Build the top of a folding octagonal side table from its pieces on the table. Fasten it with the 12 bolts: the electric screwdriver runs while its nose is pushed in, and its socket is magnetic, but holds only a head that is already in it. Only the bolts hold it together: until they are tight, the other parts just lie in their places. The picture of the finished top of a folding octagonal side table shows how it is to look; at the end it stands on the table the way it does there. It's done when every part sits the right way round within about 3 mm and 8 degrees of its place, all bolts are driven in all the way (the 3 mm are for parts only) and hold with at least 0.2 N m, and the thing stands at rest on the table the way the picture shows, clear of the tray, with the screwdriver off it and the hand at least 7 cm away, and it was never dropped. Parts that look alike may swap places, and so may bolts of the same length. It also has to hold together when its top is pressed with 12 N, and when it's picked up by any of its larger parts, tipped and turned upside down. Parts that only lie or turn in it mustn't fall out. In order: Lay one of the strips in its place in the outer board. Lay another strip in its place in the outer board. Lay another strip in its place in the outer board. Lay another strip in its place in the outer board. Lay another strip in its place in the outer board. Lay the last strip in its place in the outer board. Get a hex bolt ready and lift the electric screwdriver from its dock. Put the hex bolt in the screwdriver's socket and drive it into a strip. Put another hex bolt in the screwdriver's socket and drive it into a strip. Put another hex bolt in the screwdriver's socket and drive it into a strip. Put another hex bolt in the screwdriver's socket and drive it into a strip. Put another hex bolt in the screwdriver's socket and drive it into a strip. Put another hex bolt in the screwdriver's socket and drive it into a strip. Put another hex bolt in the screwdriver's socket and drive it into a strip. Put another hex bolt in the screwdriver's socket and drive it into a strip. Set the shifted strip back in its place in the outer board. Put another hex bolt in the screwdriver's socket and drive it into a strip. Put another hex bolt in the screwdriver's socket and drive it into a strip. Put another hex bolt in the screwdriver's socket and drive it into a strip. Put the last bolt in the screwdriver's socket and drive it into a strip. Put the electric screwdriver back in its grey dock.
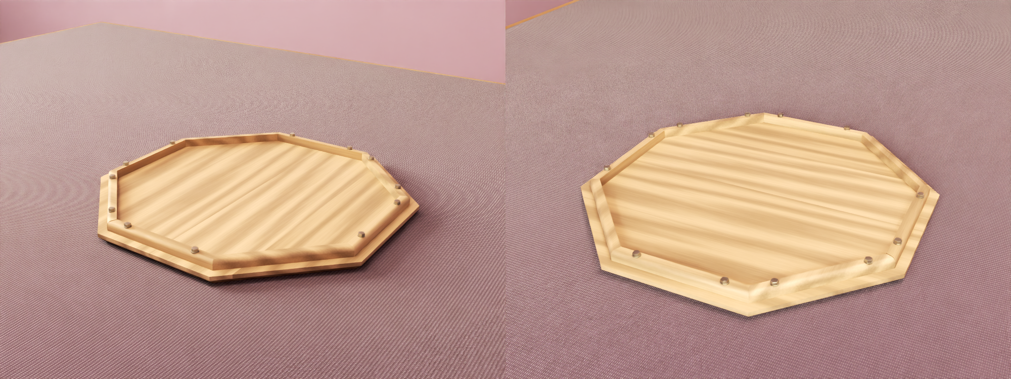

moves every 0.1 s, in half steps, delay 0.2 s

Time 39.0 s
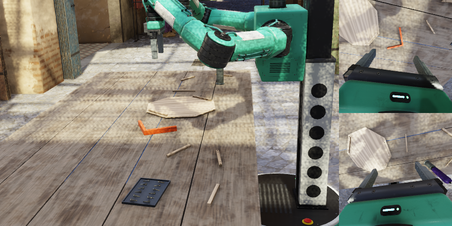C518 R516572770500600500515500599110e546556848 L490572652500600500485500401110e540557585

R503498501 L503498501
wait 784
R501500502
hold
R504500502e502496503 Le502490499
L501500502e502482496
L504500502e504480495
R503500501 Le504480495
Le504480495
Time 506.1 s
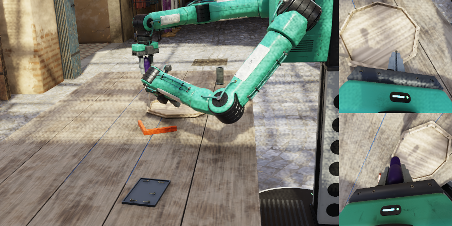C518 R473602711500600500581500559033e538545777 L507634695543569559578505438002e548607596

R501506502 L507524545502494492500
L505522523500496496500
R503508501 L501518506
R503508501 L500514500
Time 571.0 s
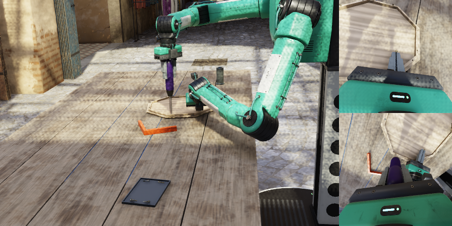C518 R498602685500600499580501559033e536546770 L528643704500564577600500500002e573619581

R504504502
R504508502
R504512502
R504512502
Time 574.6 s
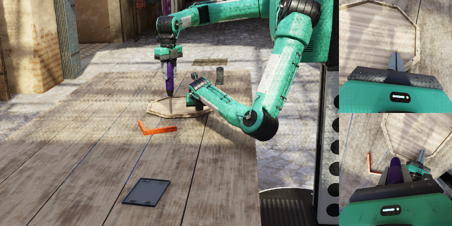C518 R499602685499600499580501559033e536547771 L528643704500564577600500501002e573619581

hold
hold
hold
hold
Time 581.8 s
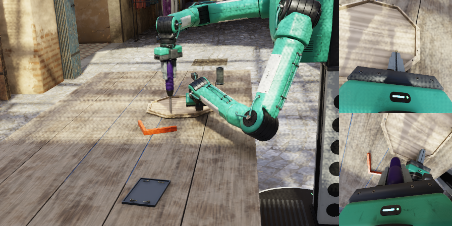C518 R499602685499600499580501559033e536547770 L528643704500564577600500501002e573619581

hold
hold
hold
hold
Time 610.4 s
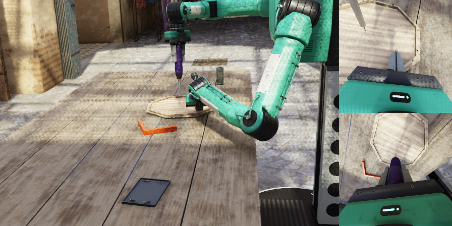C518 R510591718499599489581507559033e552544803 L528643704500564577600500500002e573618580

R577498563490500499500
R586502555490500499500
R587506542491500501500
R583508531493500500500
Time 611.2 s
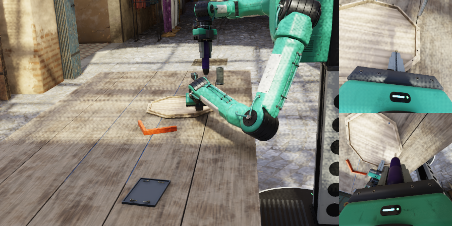C518 R543595741500597476581514558033e590547833 L528643704499564577600500501002e573618580

R506508499
hold
hold
hold
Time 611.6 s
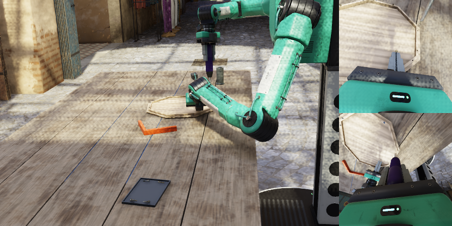C518 R544597742500597476581515557033e592547834 L528643704500564577600500501002e573619580

hold
hold
hold
hold
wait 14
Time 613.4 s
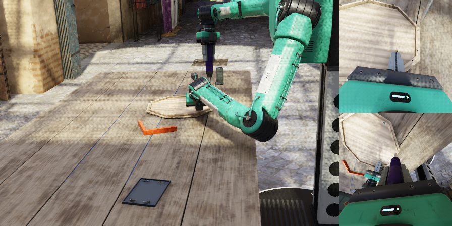C518 R544597741500597476581515557033e592547834 L528643704500564577600500501002e573619580

hold
hold
hold
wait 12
R503500493
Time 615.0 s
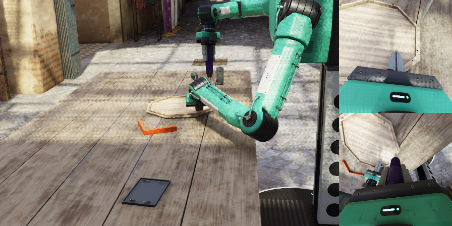C518 R544597741500597476581515557033e592547834 L528643704500564577600500501002e573619580

R504504483
R506506482
R504506491
R502504499
R502502499
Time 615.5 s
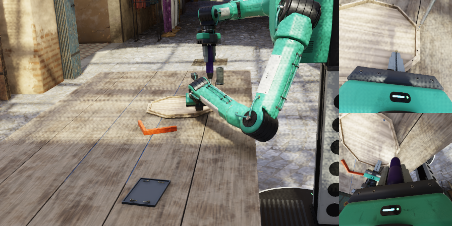C518 R545599739500597476581515557033e590548833 L528643704500564577600500500002e573619580

R502502499
R502500499
R503498501
R502498503
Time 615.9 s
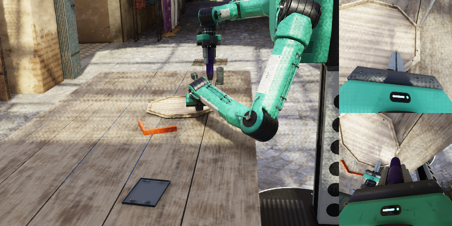C518 R545600739500597476581515557033e591549833 L528643704500564577600500501002e573619580

hold
R501500502
R500498493504500500500
R501496483512500500500
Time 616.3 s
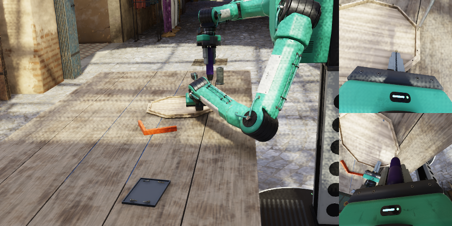C518 R545601740500597475581515557033e592549834 L528643704500564577600500501002e573619580

R500494474516500499500
R501494471519500500500
R501494478514500500500
R503496489
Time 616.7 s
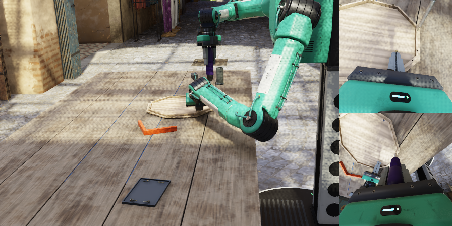C518 R545601737500598482581511558033e585549830 L528643704499564577600500501002e573619580

R503496498
hold
hold
hold
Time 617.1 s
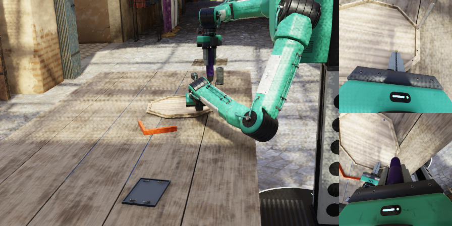C518 R545600734500599488581508559033e579549827 L528643704500564577600500500002e573619580

hold
hold
hold
hold
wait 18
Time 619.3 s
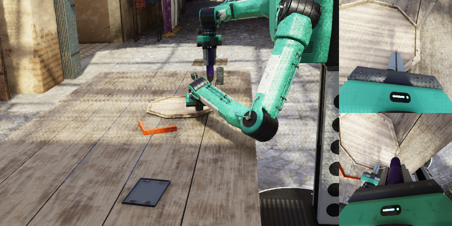C518 R545600734500599488581508559033e579549827 L528643704500564577600500500002e573619580

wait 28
R502496492507500500500
R500496481514500500500 L502500499
R500498474516500499500 L502502499
R500500477514500500500
R502504485510500501500
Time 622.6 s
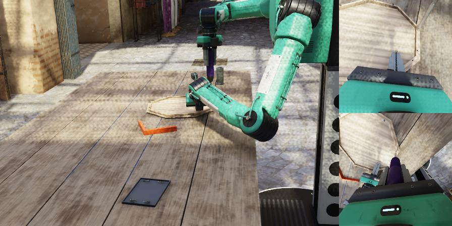C518 R545601731500600495581503559033e572549822 L528643704499564577600500501002e573619581

R503504493
R501506497
R501508497500500500500
R501508497
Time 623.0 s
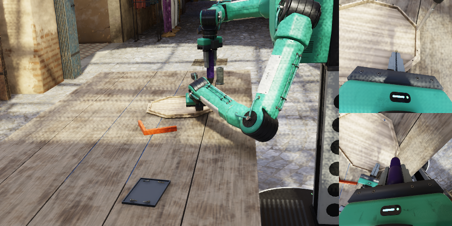C518 R545602729500600500581500559033e568549819 L528643704499564577600500501002e573619581

hold
hold
R503504498
R504504500
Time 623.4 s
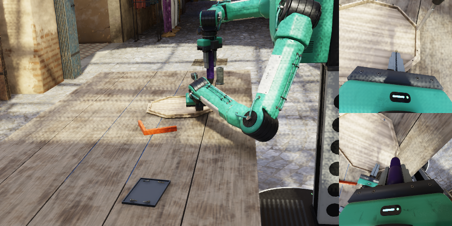C518 R544602729500600500581500559033e568550818 L528643704499564577600500501002e573619581

hold
hold
R503506501
hold
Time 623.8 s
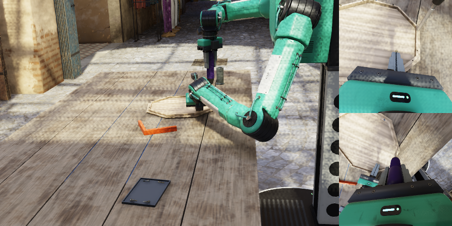C518 R545602729500600500581500559033e568550819 L528643704499564577600500501002e573619581

hold
hold
R500504500
hold
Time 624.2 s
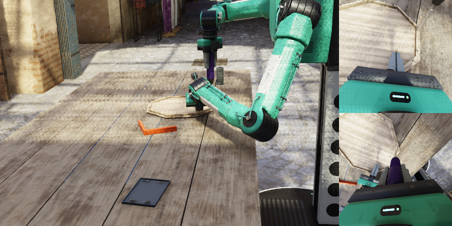C518 R545603729500600500581500559033e568550819 L528643704499564577600500501002e573619581

R502506499
R503506498
hold
hold
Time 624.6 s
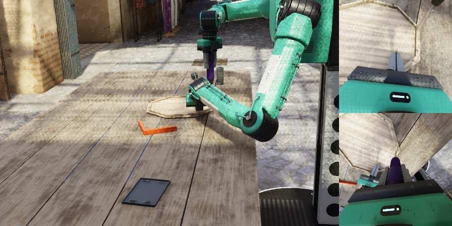C518 R545603729500600500581500559033e568550819 L528643704499564577600500501002e573619581

R502502499
hold
R502504499
R502506499
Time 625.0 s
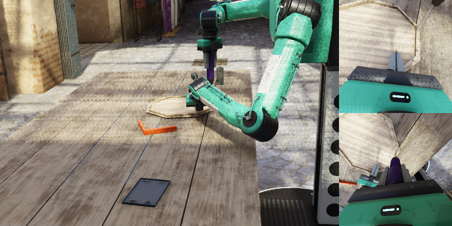C518 R545603729500600500581500559033e568550819 L528643704499564577600500501002e573619581

R503506498
hold
R502504499
hold
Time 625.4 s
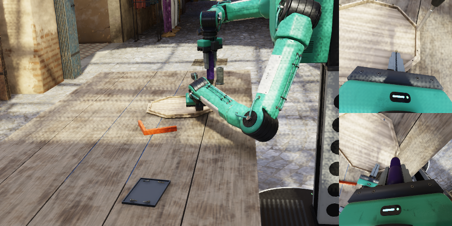C518 R545603729500600500581500559033e568550818 L528643704499564577600500501002e573619581

R502506499
hold
hold
hold
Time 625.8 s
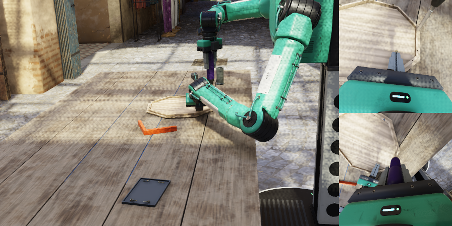C518 R545603729500600500581500559033e568550818 L528643704499564577600500501002e573619581

hold
hold
R502506499
hold
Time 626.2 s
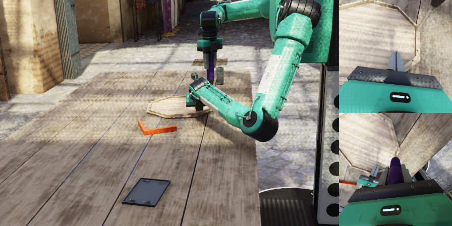C518 R545603729500600500581500559033e568550818 L528643704499564577600500501002e573619581

R502506499
hold
hold
hold
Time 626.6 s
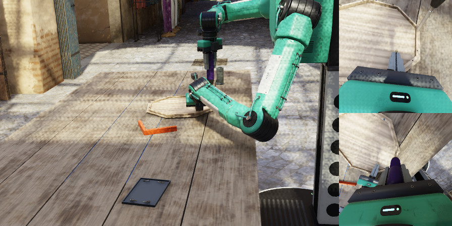C518 R545604729500600500581500559033e568551818 L528643704499564577600500501002e573619581

R503504501
hold
R504502500
R503504498
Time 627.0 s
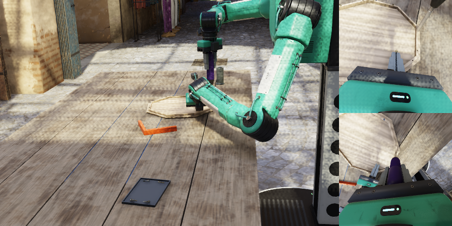C518 R545604729500600500581500559033e568551819 L528643704499564577600500501002e573619581

hold
R502506499
hold
hold
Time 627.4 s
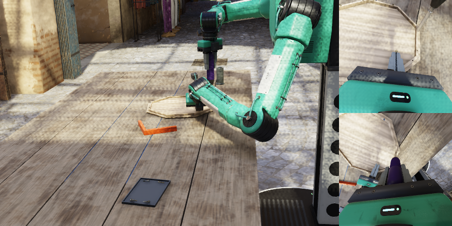C518 R545604729500600500580500560033e568551818 L528643704499564577600500501002e573619581

R502506499
hold
hold
hold
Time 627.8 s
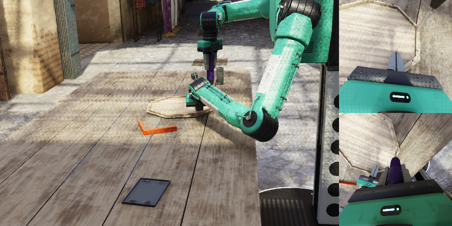C518 R545604729500600500581500559033e568551818 L528643704499564577600500500002e573619581

hold
hold
hold
hold
hold
hold
L501502497
L499504498
hold
L499506498
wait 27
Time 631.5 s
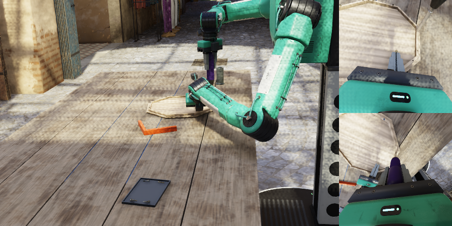C518 R545604729500600500581500559033e568551818 L528644704500564577600500500002e573619581

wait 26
R503500501
R501492502
R500476500
R501454497
